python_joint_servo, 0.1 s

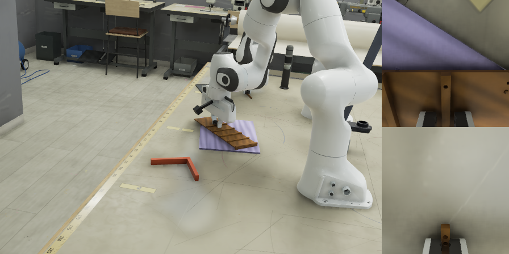R joints -12 22 -8 154 32 5 13, 400 -538 14, 0 0 -100, -90 -43 0, 7. L joints 44 32 -1 126 2 22 84, 457 -15 27, -1 0 -100, 68 -74 0, 17. Camera 202 1715 701, 19 -91 -37, -97 -23 7
right.servo_j([-0.218, 0.382, -0.137, 2.686, 0.550, 0.092, 0.235])
right.gripper.move(0.007)
left.servo_j([0.774, 0.557, -0.015, 2.198, 0.038, 0.385, 1.468])
left.gripper.move(0.017)

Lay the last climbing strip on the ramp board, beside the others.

right.servo_j([-0.154, 0.331, -0.206, 2.705, 0.511, 0.129, 0.271])
right.gripper.move(0.000)
left.servo_j([0.775, 0.519, -0.017, 2.212, 0.037, 0.408, 1.467])
